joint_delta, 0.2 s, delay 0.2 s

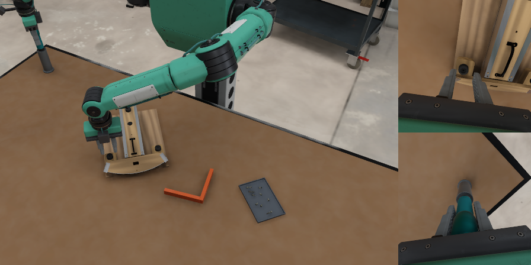R joints 102 107 -96 114 -91 97 -133, 345 -612 160, -1 0 -100, -64 -77 0, 34. L joints 104 6 -119 75 -69 68 -78, 651 -21 91, 1 0 -100, -65 76 -1, 31. Torso joints 546. Base. Camera 1224 630 1034, -60 -33 -73, -47 88 0

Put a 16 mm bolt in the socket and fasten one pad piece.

R498502496502499492500467 L546601489611490497504546 T503 B500500500
